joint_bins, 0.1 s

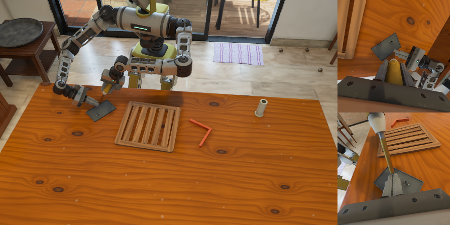R joints 49 42 -57 72 -61 80 -91, 458 -148 62, -21 81 -54, 97 25 0, 2. L joints 89 21 -90 100 -93 60 -80, 439 -73 177, 14 -48 -86, 31 -81 50, 31. Torso joints 369. Base. Camera 1267 555 1171, -61 -21 -77, -32 95 0

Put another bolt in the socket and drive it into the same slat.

131 130 126 134 122 126 135 0 128 127 128 127 128 128 128 49 127 128 128 128
